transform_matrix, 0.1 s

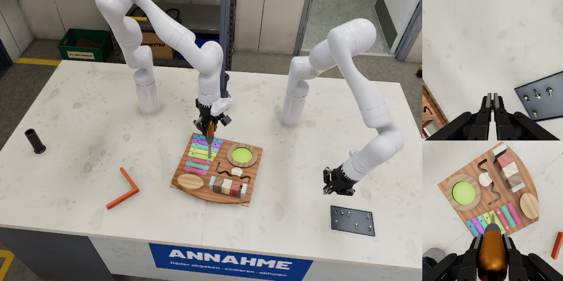R 349 -10 202, 0 1 -100, 77 -64 0, 34. L 482 438 78, -12 -25 -96, 56 78 -27, 4. Camera 1191 88 1103, -65 -7 -75, -11 99 0
right matrix: 0.641 0.767 0.005 0.349 0.767 -0.641 0.009 -0.010 0.010 -0.002 -1.000 0.202; gripper: 0.034
left matrix: -0.817 0.564 -0.118 0.482 0.574 0.779 -0.252 0.438 -0.050 -0.273 -0.961 0.078; gripper: 0.004

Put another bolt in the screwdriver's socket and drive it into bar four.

right matrix: 0.649 0.761 0.000 0.349 0.761 -0.649 0.012 -0.011 0.009 -0.008 -1.000 0.198; gripper: 0.000
left matrix: -0.745 0.655 -0.124 0.457 0.653 0.679 -0.335 0.416 -0.135 -0.331 -0.934 0.080; gripper: 0.000
